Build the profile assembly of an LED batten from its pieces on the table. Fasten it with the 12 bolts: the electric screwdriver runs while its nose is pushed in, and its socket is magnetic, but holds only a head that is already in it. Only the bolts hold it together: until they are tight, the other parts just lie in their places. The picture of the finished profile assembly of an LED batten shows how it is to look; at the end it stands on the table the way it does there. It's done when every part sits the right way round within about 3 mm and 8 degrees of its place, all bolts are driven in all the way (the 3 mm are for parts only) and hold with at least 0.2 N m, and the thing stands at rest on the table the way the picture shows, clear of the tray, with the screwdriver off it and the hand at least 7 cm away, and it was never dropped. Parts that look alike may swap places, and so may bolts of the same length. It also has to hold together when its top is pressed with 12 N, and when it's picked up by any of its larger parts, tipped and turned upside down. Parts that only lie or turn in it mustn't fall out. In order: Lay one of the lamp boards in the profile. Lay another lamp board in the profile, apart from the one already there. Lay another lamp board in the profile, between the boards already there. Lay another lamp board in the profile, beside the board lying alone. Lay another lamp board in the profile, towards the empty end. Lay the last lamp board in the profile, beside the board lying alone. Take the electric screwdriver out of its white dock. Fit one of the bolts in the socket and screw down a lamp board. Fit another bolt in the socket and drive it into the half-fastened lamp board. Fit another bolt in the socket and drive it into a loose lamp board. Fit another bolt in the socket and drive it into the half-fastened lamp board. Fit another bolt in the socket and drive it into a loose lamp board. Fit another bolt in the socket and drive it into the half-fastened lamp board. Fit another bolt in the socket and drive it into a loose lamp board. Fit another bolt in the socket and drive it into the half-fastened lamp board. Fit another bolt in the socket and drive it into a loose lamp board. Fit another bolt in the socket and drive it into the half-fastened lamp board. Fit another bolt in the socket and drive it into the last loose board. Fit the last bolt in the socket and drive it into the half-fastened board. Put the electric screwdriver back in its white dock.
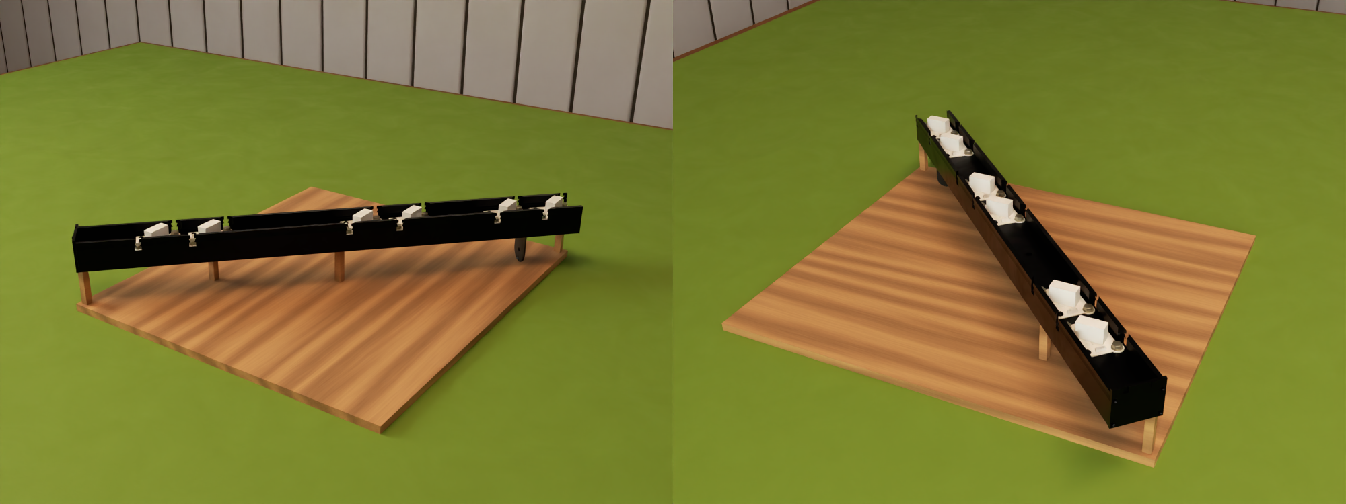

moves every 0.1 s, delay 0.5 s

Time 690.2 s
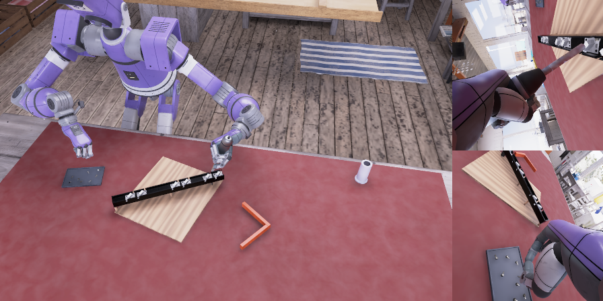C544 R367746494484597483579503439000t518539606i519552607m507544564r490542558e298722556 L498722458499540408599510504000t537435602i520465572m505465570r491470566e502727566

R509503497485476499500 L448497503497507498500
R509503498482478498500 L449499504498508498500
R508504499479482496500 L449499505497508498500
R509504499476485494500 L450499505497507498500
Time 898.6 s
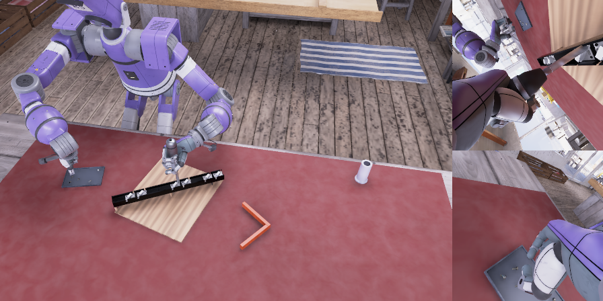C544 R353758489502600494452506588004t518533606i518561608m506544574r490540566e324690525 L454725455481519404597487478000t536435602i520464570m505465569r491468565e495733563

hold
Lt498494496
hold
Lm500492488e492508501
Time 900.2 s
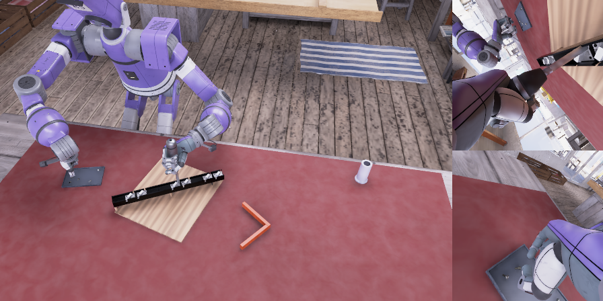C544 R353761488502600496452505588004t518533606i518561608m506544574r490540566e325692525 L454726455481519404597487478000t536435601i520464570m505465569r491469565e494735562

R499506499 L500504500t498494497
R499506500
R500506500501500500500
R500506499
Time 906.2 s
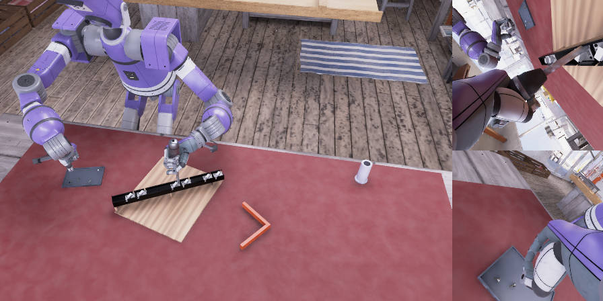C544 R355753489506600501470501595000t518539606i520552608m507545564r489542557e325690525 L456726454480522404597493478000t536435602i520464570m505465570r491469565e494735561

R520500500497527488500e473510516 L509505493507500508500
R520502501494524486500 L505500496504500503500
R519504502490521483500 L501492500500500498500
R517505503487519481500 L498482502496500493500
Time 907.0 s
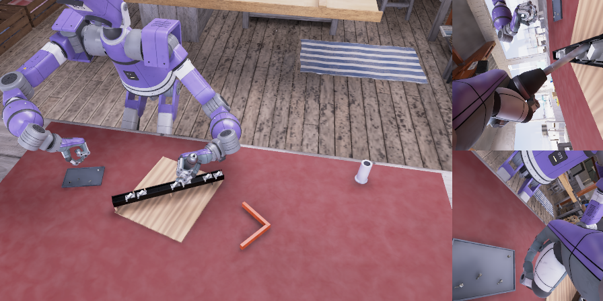C544 R370746488531593482550500587000t518539606i520552608m507545564r489542557e307695534 L465730447472535411594528481000t536435602i520464570m505465570r491468565e491733553

R512506504477509481500 L465474511496506495500e505494497
R511506503477509483500 L453486512496506495500
R508505502481508486500 L448496513497505496500t498494496
R505503501487505491500 L451499514497505496500
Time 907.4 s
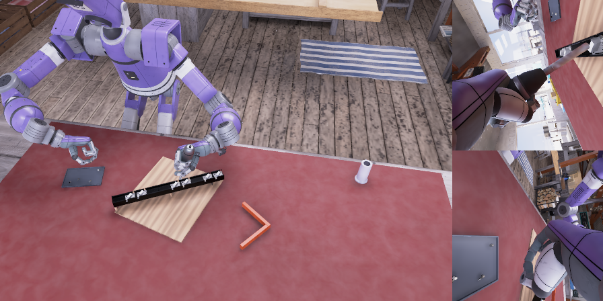C544 R377747488547574453571500571000t518539606i520551608m507545564r489542557e294705548 L465721448473531409596518478000t536435602i520464570m505465570r491468565e494730553

R504502502492503495500 L450501514496506496500
L450500513496505496500
L448498514497505496500
L450496513497506497500
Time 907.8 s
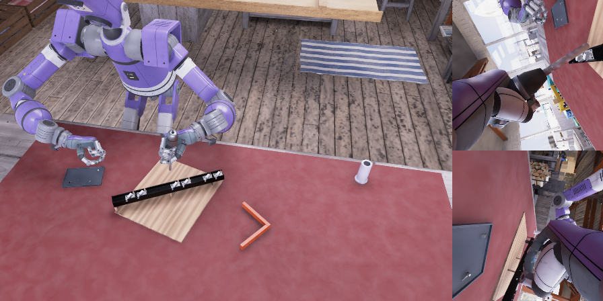C544 R382748488554541427580500559000t518539606i520551608m507545564r489542557e291719563 L450711452468528409595509470000t536434601i520464570m505465570r491468565e496728551

R500500500 L451496513496506497500
L452497513496505496500
L452499513497505497500
L453501513497506498500
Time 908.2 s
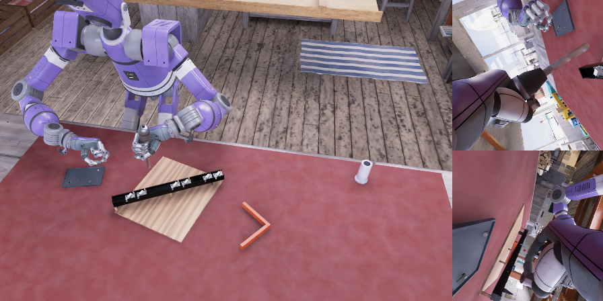C544 R384749488553526419584500555000t518539606i520551608m507545564r489542557e293726569 L427711457463525410593501463000t536434601i520464570m505465569r491469565e492731549

L463508509500505502500t497495497
L479518504504503509500
L494526499507502513500
L504527496508501514500r498489488e493517524
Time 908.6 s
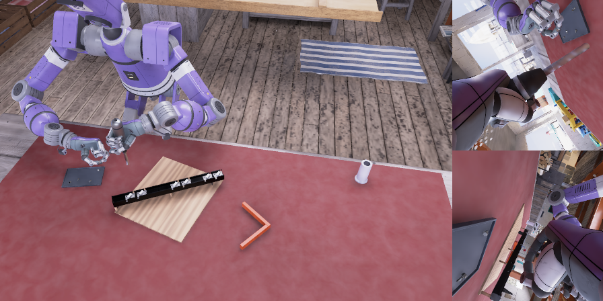C544 R384749488553526419584500555000t518539606i520551608m507545564r489542557e293726569 L405709463458521412589494456000t536434601i520464570m505465569r491469565e486732542

L507525496508500513500
L506519498506500509500
L503512499504500505500
hold
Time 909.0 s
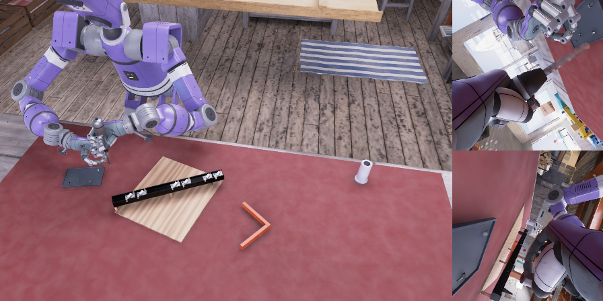C544 R384749488553526419584500555000t518539606i520551608m507545564r489542557e293726569 L389713467451518415587498450000t536435601i520464570m505465569r491469565e477737541

Lr499489488
hold
hold
hold
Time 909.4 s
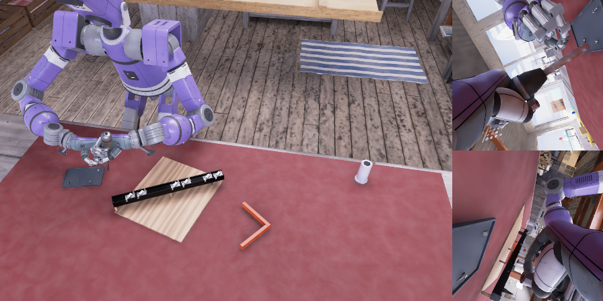C544 R384749488553526419584500555000t518539606i520551608m507545564r489542557e293726569 L391724466447517417585519450000t536435601i520464570m505465569r490469565e474743549

hold
Lt498495497
hold
Lr500489488
hold
Li501493485
hold
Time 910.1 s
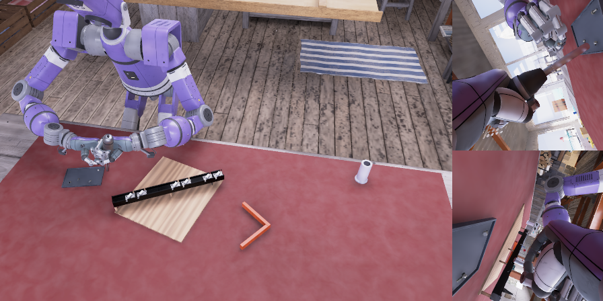C544 R384749488553526419584500555000t518539606i520551608m507545564r489542557e293726569 L391725466447517417584521451000t536435601i520464570m505465569r491468565e474744550

hold
hold
Lr499489488
Lt498494497
Rt500503499
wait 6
Li502493485
hold
hold
Lr498489488
hold
hold
hold
Lr499489488
hold
hold
hold
hold
L500498501500499499500
L498495501499498497500m500492489
Rt501503499 L495489503498497493500
L491483506496495490500
L490480507494494488500r500489488
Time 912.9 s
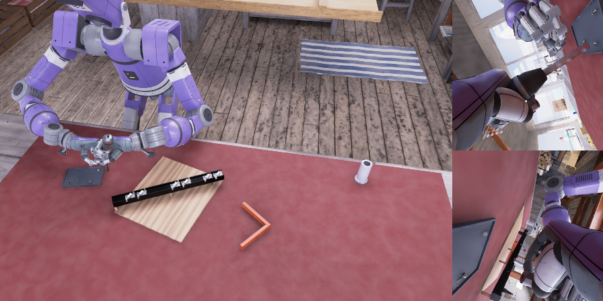C544 R384749488553526419584500555000t518539606i520551608m507545564r489542557e293726569 L391725466447517417584521451000t536435602i520464570m505465569r491468565e474744550

L490479507494494487500
L489480507497492488500
L487485508500490491500
L487492507503488495500
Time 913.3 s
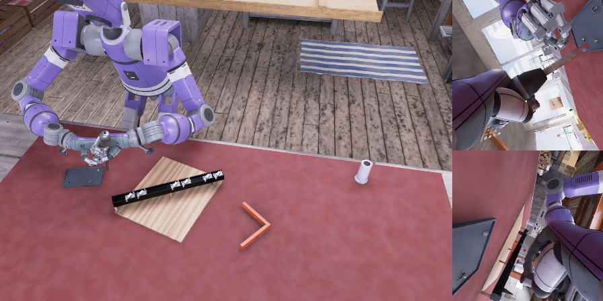C544 R384749488553526419584500555000t518539606i520551608m507545564r489542557e293726569 L389722467451518414587513453000t536435602i520464570m505465569r491468565e475743549

L489500505507488500500
L492504504507490503500r499489488
L495504503505494502500
L498502502503497501500
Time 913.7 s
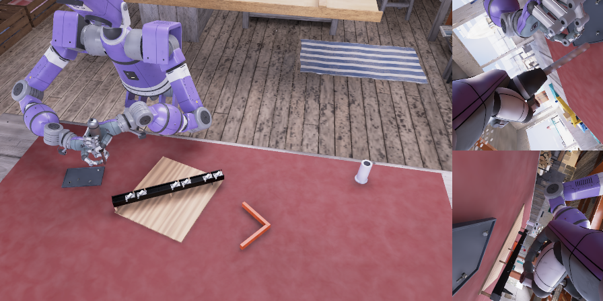C544 R384749488553526419584500555000t518539606i520551608m507545564r489542557e293726569 L385714470465519408593494463000t536435602i520464570m505465569r491468565e472741543

L499500501
hold
L500499500501500500500
hold
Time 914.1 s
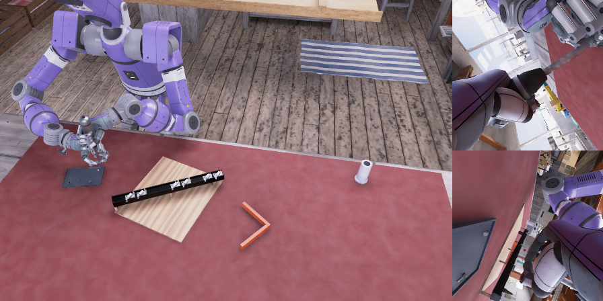C544 R384749488553526419584500555000t518539606i520551608m507545564r489542557e293726569 L381714472479526406597497478000t536435602i520464570m505465569r491468565e460746543

hold
hold
Lr498489488
hold
hold
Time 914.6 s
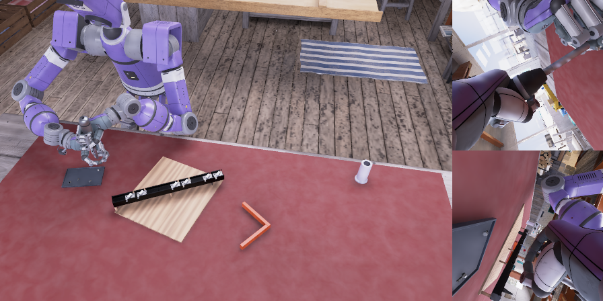C544 R384749488553526419584500555000t518539606i520551608m507545564r489542557e293726569 L381715472481527406598498479000t536435602i520464570m506465569r491468565e457747543

hold
hold
Lm501491489r499489488
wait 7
Lm500491489
hold
L500500500
L500501499500502497500
L500502497499503494500
L500503497499502495500e502498496
L499504498r500489488
L498503499m500491489
hold
L499500500t498495497
L499500500r499489488
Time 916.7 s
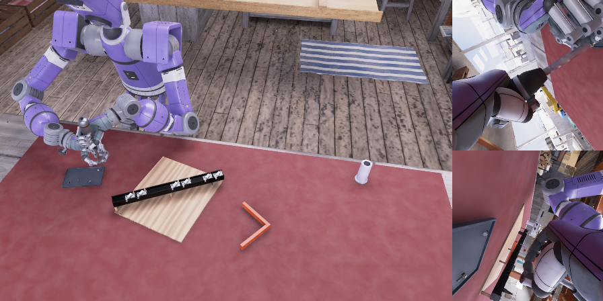C544 R384749488553526419584500555000t518539606i520551608m507545564r489542557e293726569 L381715471480526406597492477000t536435602i520464570m506465569r491468565e459745542

L499500500
R500499500 L499500499
L499501499m499491490
Rt500504498 L499501500
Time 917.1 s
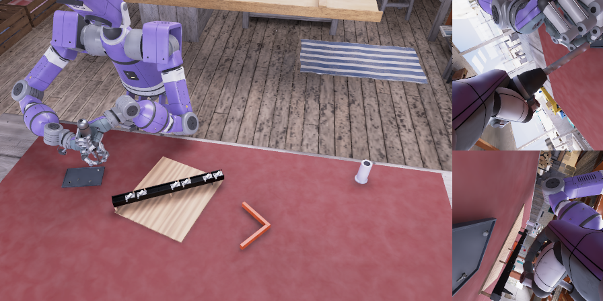C544 R384749488553526419584500555000t518539606i520551608m507545564r489542557e293726569 L380717470479526406597492477000t536435602i520464570m506465569r491468565e458746542

Rt499505497i500497499
R500501500 L500500500
L501500500m500492489
Rt500504498 L502500501
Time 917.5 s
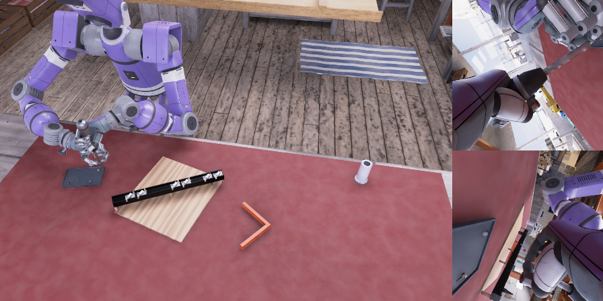C544 R384749488553526419584500555000t519539607i520551607m507545564r489542557e293726569 L380717470479526406597492477000t536435602i520464570m506465569r491468565e458746542

L501499502r498489488
L499500502
L498500501
L498500500
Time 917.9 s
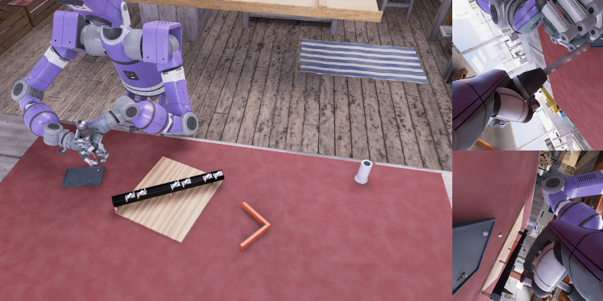C544 R384749488553526419584500555000t518540606i519550607m507545564r489542557e293726569 L380717470479526406597492477000t536435602i520464570m505465570r491468565e458746542

L499500499
Lm501492489
Lt498494496
Lr499489487
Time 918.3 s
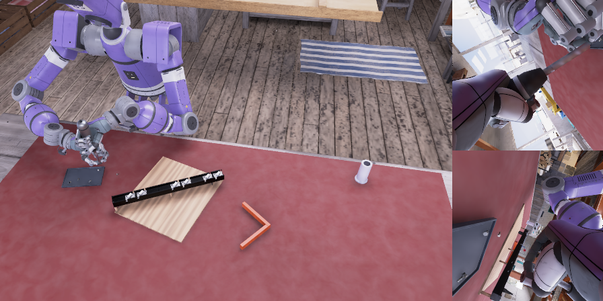C544 R384749488553526419584500555000t518540606i519550607m507545564r489542557e293726569 L380718470479526406597492476000t536435602i520464570m505465569r490468565e458746543

L501499501
L501498501
L500497500
L499495500
L500494500t498495497r500489488
L500493500m500492489
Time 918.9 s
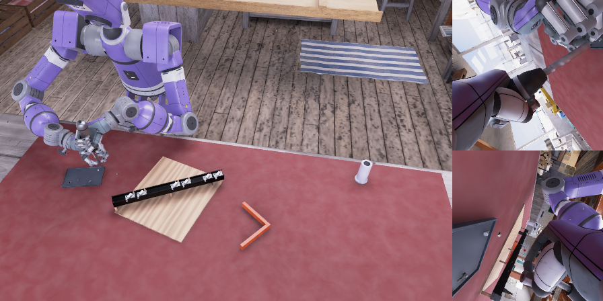C544 R384749488553526419584500555000t518540606i519550607m507545564r489542557e293726569 L379718470479527406597491476000t536435602i520464570m506465569r491468565e458746542

L501493499
L501493499
hold
L500498500
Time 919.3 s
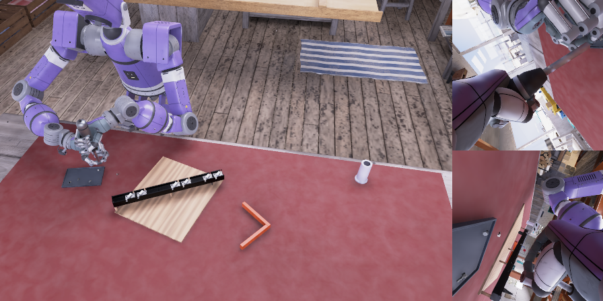C544 R384749488553526419584500555000t518540606i519550607m507545564r489542557e293726569 L379717470479526406597492476000t536435601i520464570m506465569r491468565e458746542

Lr499489487
hold
hold
hold
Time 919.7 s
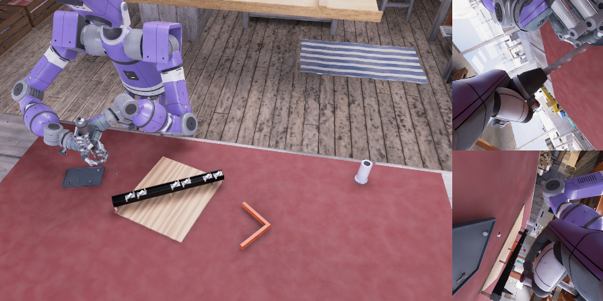C544 R384749488553526419584500555000t518540606i519550607m507545564r489542557e293726569 L380714470479526406597492477000t536435601i520464570m506465569r491468565e457745540

hold
hold
hold
Lr498489488
hold
hold
hold
hold
hold
Lm499492489
hold
Lr499489487
Lm500492489
hold
hold
hold
Lt497495498r500489488
hold
hold
Lm501492489
hold
Lt498494496
hold
hold
Lr499489488
Lm500492489
hold
hold
hold
hold
hold
Lr498489487
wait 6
Lr499489488
hold
hold
hold
Lm499492489
hold
hold
Lm500492489
hold
Lr500489488
hold
hold
hold
hold
Lm501492489
hold
hold
hold
Lr499489487
Lm500492489
Li501492486
hold
